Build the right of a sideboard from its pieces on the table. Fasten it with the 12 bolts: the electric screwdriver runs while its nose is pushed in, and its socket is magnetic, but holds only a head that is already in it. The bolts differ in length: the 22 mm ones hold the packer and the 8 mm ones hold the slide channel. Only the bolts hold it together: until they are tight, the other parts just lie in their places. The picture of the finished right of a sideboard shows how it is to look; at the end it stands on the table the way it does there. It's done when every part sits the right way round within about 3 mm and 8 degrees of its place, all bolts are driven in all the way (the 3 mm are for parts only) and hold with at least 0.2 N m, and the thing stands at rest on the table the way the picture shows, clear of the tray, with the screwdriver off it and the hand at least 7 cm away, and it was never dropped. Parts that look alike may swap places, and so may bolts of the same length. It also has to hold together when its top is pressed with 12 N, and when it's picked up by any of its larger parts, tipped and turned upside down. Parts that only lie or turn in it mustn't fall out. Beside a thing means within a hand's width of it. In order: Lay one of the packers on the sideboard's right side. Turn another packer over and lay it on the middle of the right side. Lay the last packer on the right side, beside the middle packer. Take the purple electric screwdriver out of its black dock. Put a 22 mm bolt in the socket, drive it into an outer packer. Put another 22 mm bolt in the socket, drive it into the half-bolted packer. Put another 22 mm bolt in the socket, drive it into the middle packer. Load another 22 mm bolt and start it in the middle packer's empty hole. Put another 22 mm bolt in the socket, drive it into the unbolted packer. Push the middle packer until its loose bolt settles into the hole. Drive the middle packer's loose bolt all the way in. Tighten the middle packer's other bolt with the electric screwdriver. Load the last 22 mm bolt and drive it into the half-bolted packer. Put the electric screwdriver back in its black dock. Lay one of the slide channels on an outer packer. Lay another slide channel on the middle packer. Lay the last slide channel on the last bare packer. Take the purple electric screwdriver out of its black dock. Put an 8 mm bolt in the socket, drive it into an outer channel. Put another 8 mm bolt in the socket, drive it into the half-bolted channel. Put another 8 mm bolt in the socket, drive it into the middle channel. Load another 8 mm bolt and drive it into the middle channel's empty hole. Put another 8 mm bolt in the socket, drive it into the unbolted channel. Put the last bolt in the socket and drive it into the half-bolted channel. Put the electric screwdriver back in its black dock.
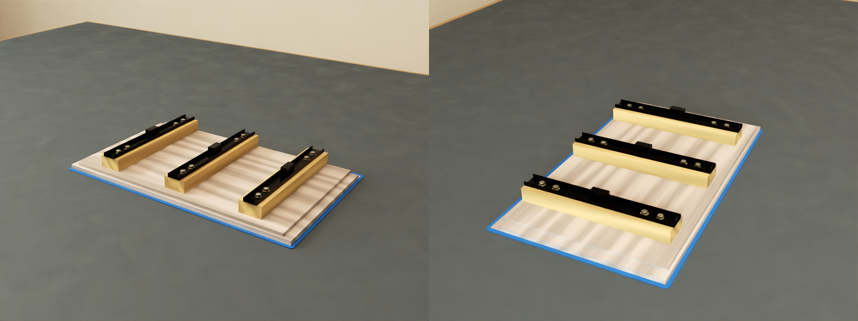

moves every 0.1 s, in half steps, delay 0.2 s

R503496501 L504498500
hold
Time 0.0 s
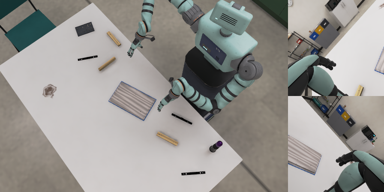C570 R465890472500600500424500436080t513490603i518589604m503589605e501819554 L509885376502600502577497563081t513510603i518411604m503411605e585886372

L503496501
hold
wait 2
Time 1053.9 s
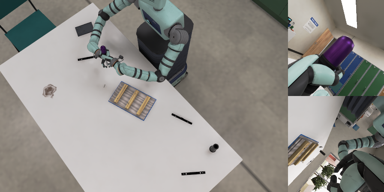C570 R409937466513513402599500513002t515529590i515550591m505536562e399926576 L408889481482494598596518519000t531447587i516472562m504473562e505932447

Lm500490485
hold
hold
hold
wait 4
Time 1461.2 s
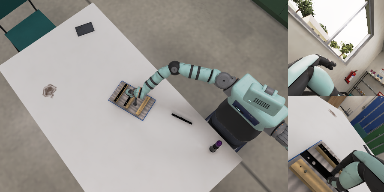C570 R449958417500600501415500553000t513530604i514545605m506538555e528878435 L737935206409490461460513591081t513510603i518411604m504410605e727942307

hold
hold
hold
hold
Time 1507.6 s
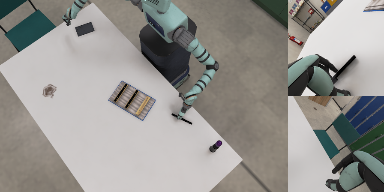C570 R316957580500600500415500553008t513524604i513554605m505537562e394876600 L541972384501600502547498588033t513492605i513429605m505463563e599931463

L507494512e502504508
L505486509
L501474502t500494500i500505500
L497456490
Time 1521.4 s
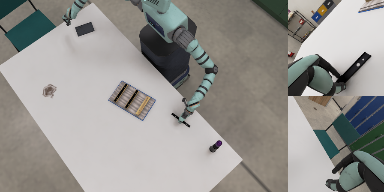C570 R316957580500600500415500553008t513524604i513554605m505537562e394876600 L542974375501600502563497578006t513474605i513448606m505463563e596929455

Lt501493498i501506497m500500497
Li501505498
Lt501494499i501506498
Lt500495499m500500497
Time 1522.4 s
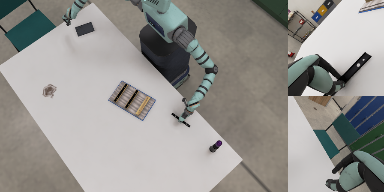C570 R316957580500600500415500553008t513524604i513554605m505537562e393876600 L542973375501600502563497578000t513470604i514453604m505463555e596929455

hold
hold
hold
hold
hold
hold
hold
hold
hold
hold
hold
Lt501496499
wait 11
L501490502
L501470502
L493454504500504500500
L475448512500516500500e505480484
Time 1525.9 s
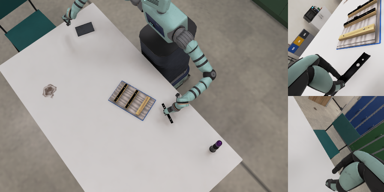C570 R316957580500600500415500553008t513524604i513554605m505537562e394876600 L511960387503600501596497526000t513469604i514453604m505463555e588924441

L409488538501554502500
L409490538501554502500
L409490538501554502500
L409490538501554502500
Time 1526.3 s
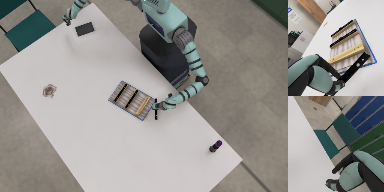C570 R316957580500600500415500553008t513524604i513554605m505537562e394876601 L491958395503600500599497485000t513469604i514453604m505463555e573924431

L418490535500548500500e408504476
L440492527500538500500
L462494519501524502500
L484496509499510503500
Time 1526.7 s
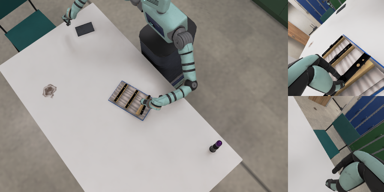C570 R316957580500600500415500553008t513524604i513554605m505537562e394876601 L475957402503600499588497453000t513469604i514453604m505463555e558924426

L499496503
hold
hold
hold
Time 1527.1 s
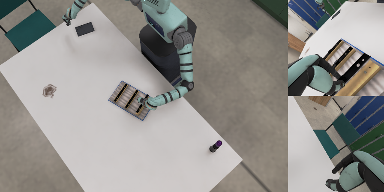C570 R316957580500600500415500553008t513524604i513554605m505537562e394876601 L471957404502600499584498446000t513469604i514453604m505463555e552924425

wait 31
Lt501497499
hold
hold
hold
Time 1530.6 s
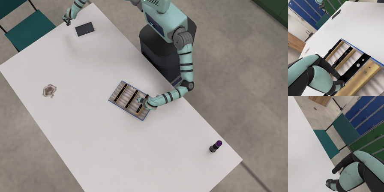C570 R316957580500600500415500553008t513524604i513554605m505537562e394876601 L471957404502600499585498447000t513469604i514453604m505463555e552925425

Lt500497499
hold
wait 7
L502502499502500499500
L502520496507504501500
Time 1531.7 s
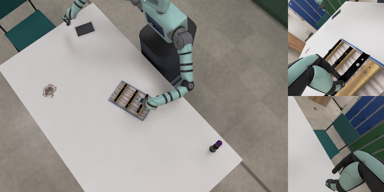C570 R316957580500600500415500553008t513524604i513554605m505537562e394876601 L471957404502600499585498447000t514469604i514453604m505463555e552925425

L502534496510508501500
L502532496507504501500
L502522499
L503510501
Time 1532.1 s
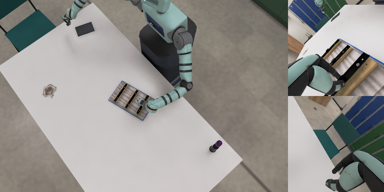C570 R316957580500600500415500553008t513524604i513554605m505537562e394876601 L471963403502600505583501444000t514469604i514453604m505463555e549926426

Lt499497499
hold
hold
L501496502500502500500
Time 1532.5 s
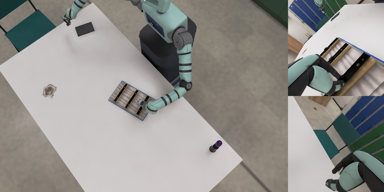C570 R316957580500600500415500553008t513524604i513554605m505537562e394876601 L471965403502600505583501444000t513469603i514453604m505463555e549927426

Lt501497499
hold
hold
hold
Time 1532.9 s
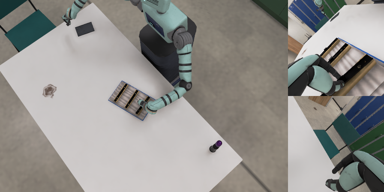C570 R316957580500600500415500553008t513524604i513554605m505537562e394876601 L471965403502600505582501443000t513469603i514453604m505463555e549927426

hold
L502498499
hold
hold
hold
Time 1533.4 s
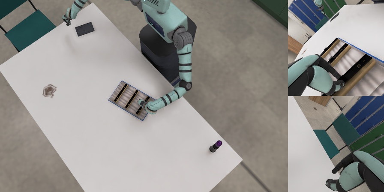C570 R316957580500600500415500553008t513524604i513554605m505537562e394876601 L471965403502600505582501443000t513469603i514453604m505463555e549927426

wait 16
L503496501500498500500
L501496502502496499500
L501498502502496499500
L501502502
L503502501
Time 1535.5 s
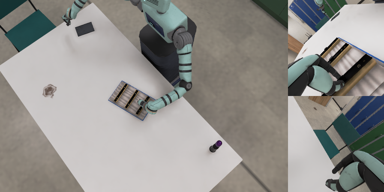C570 R316957580500600500415500553008t513524604i513554605m505537562e394876601 L471965403502600506583501445000t513469603i514453604m505463555e549927426

L503502498
hold
L501498502
hold
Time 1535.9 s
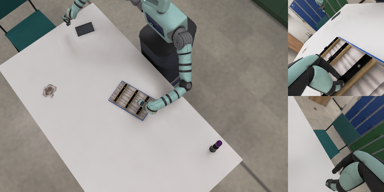C570 R316957580500600500415500553008t513524604i513554605m505537562e394876601 L471966403502600506584501445000t513469603i514453604m505463555e549927427

L499498503
hold
L501498497t501497500
L502498496
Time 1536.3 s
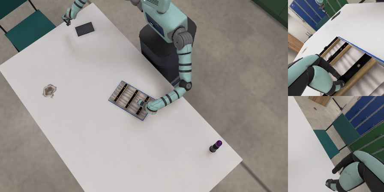C570 R316957580500600500415500553008t513524604i513554605m505537562e394876601 L471966403502600506584501445000t513469603i514453604m505463555e549927427

L504498500
L505500502i501504499
Lt500496499
L503500501
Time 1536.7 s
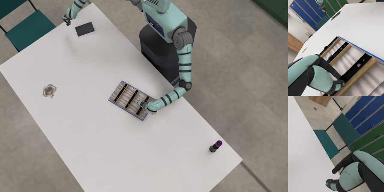C570 R316957580500600500415500553008t513524604i513554605m505537562e394876601 L471966403502600506584501445000t514469604i514454604m505463555e549927427

L499502503
L498502504
Li500503499
hold
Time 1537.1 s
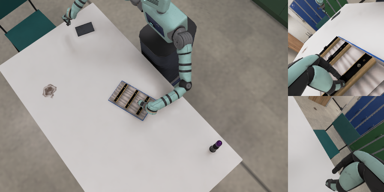C570 R316957581500600500415500553008t513524604i513554605m505537562e394876601 L471966403502600506584501445000t514469604i514454604m505463555e548927427

L505504502t500495499
L507508501
L506510499
L502498499
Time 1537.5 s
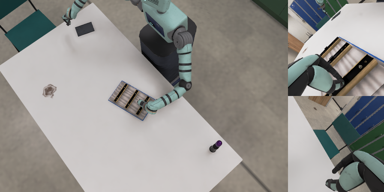C570 R316957581500600500415500553009t513524604i513554605m506537562e394876600 L471965403502600506584501445000t514466603i514456604m506462555e549927426

Li500502500
hold
hold
Lt499497499i500503499
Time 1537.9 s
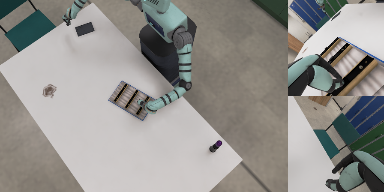C570 R316957581500600500415500553009t513524604i513554605m506537562e394876601 L471965403502600506584501445000t514466604i514456604m506462555e548927426

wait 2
Lt500500499i500499500m500501501
Lt500504501i499495501m500501504
Lt500507501i499492501m500501506
hold
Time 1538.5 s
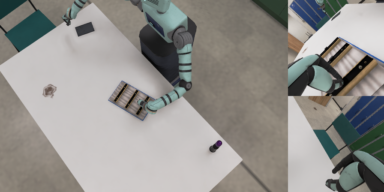C570 R316957581500600500415500553009t513524604i513554605m505537562e394876601 L471965403502600506584501445000t513466603i514455604m506463557e549927426

Lm500500503
hold
L501492502
L501490502t500501500
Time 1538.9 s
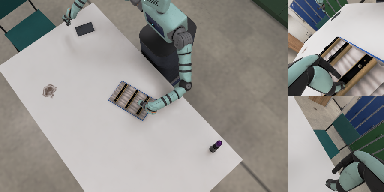C570 R316957580500600500415500553009t513524604i513554605m505537562e394876601 L471966403502600506584501445004t512472604i513449605m506464562e549927426

hold
hold
hold
hold
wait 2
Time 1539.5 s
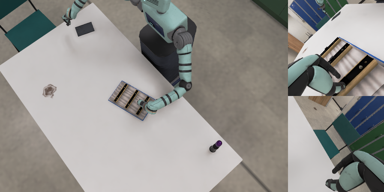C570 R316957580500600500415500553009t513524604i513554605m505537562e394876601 L471965403502600506584501445004t512473604i513449605m506464562e549927426

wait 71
L503490501t500503500i499497500
L503458501
L502430503i500497500
L502450503
L504482502
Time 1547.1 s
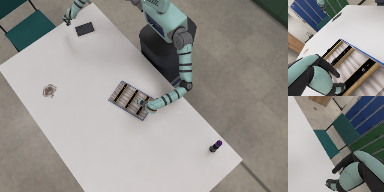C570 R316957580500600500415500553009t513524604i513554605m505537562e394876601 L471959403502600505584501445008t512475604i513446605m506464562e549925425

hold
hold
hold
hold
hold
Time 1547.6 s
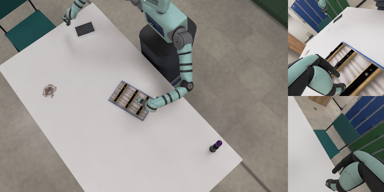C570 R316957580500600500415500553009t513524604i513554605m505537562e394876601 L471955404502600506584501445009t512476604i513445605m506464562e551922423

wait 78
B500501500
B500507500
B500519500
B500533500
B500545500
B500553501
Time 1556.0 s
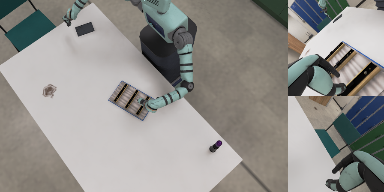C570 R319958577501600499415501553009t513524604i513554605m505537562e399876594 L474954400503600505584501445009t512476604i513445605m506464562e556922417

B500557501
B500558500
B499556500
B499550501
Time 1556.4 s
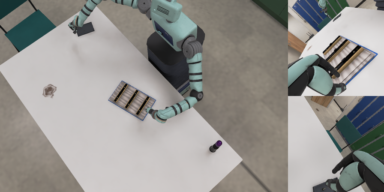C570 R336956557500600500415500553009t513524604i513554605m505537562e415876575 L491955380502600506584502445009t512476604i513445605m506464562e572922398

B500541501
B500530500
B500516500
hold
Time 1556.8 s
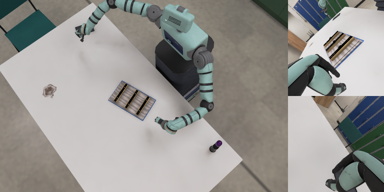C570 R349956541500600500415500553009t513524604i513554605m505537562e427876561 L505955365502600506584502445009t512476604i513445605m506464562e584922384

hold
hold
L503498498
hold
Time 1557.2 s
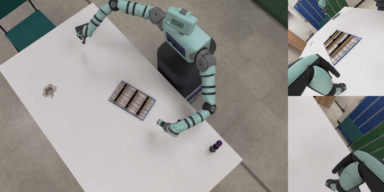C570 R350957540500600500415501553009t513524604i513554605m505537562e428876560 L505955364502600506584501445009t512476604i513445605m506464562e585922383

hold
hold
hold
hold
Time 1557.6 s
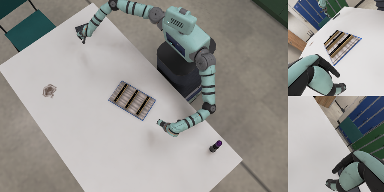C570 R350957539500600500415500553009t513524604i513554605m505537562e428876560 L506955363502600506584501445009t512476604i513445605m506464562e585922383

hold
hold
hold
Lt500506502i500493502m499500506
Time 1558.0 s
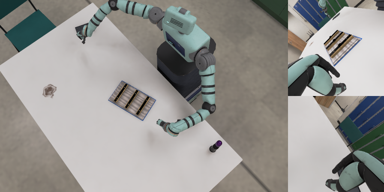C570 R350957540500600500415500553009t513524604i513554605m505537562e428876560 L505955363502600506584501445009t512476604i513445605m506464562e585922383

Lt500517502i501482502m499496521
Lt500527501i503474501m498475538
Lt501528497i504476498m498456535
Lt501520497i504482497m498456522
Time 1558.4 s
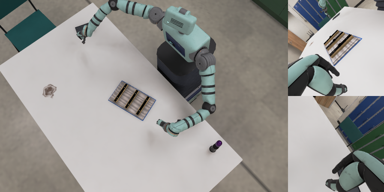C570 R350957540500600500415500553009t513524604i513554605m505537562e428876560 L505955363502600506584501445025t512486606i513433607m506463576e585922383

Lm501472506
Lm501484500
hold
hold
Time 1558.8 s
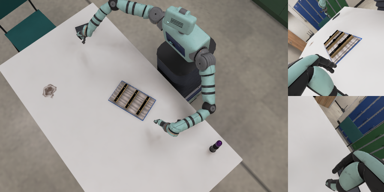C570 R350957540500600500415500553009t513524604i513554605m505537562e428876560 L505955363502600506584501445081t513510603i517413605m503417606e585922383

hold
hold
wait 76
L512492505499498498500
L531482510498492497500
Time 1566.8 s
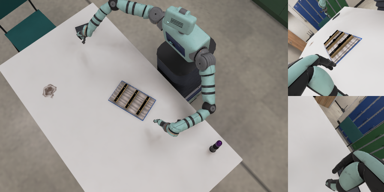C570 R350957540500600500415500553009t513524604i513554605m505537562e428876560 L505955363502600506584501445081t513510603i518412605m503411605e585922383

L554470518496486493500t500499500i501500500m500501500
L575458522494480490500i500501500
L584452526495476487500
L586450530495476487500m500501500
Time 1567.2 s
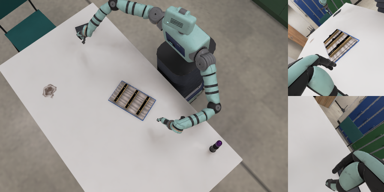C570 R350957540500600500415500553009t513524604i513554605m505537562e428876560 L516949366507600502589495455081t513509604i518413605m503411605e599918384

L586448530495476487500t500499500m500501500e585442516
L589450528497476486500i500497499m500501500
L589450528497476486500i500498499m500502500
L587450531494476485500m500501500e572440538
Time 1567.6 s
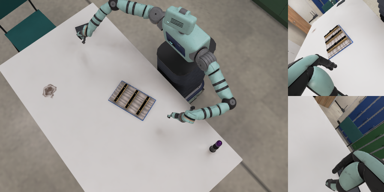C570 R350957540500600500415500553009t513524604i513554605m505537562e427876560 L535938372517599500595484473081t513508604i518416606m504412605e619904388

L587448531494476485500t499499501m500502500
L589446528496476484500m500501500e559468547
L589448528496476484500t500498501i500498499m500501500
L589450528494476485500m500501500
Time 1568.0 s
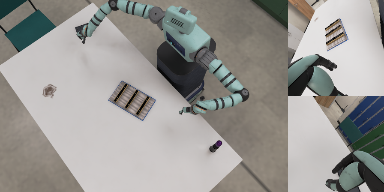C570 R350957540500600500415500553009t513524604i513554605m505537562e427876560 L555927379527596499596473492080t513508604i517418606m504414605e635895398

L588450526494476485500t500498501i500496499
L587450524497474486500t500494501i500498499m500502500
L583456517499474489500t500494501
L577466507501474497500t500494501i500501500m500502500
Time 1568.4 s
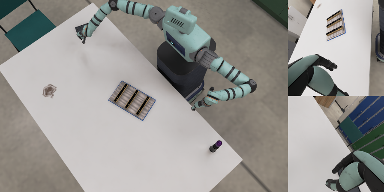C570 R350957540500600500415500553009t513524604i513554605m505537562e427876560 L574917384535593500593465512077t513505605i517416606m504415605e646891412

L571478492505472509500m500502500e524520555
L564490480509470520500t500497500
L558500469513468527500t500505498i500499499m500499500
L554508462514468533500t500507498
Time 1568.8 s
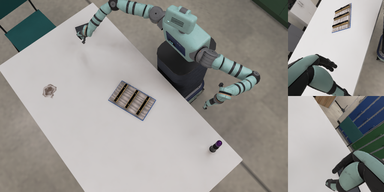C570 R350957540500600500415500553009t513524604i513554605m505537562e427876560 L588912384530595508591468528070t513499606i517417606m504417605e651893422

L549514456514466538500
L544520452515466542500e487562517
L542524449515466547500
L543526446515466547500
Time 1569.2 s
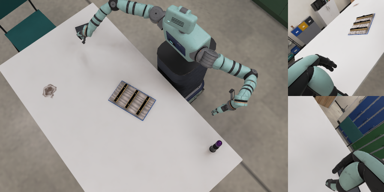C570 R350957540500600500415500553009t513524604i513554605m505537562e427876559 L598914375499597524587489548076t513505604i517416605m504416605e652903431

L543526446515466547500
L543528446516466548500e471552493
L542530449516466548500
L540530450515466547500
